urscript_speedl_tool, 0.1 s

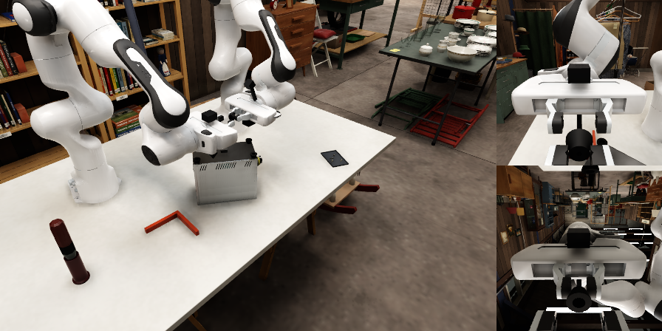R -73 515 966, 70 -1 72, -72 0 70, 38. L -40 515 1000, -70 0 -71, -71 0 70, 18. Camera 847, 0 58 81, 100 0 0

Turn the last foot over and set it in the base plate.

speedl(in_tool([-0.002, 0.004, 0.042, 0.00, 0.00, 0.00]), a=5) # right
rq_move(135) # right
speedl(in_tool([0.000, 0.000, 0.000, 0.00, 0.00, 0.00]), a=5) # left
rq_move(207) # left
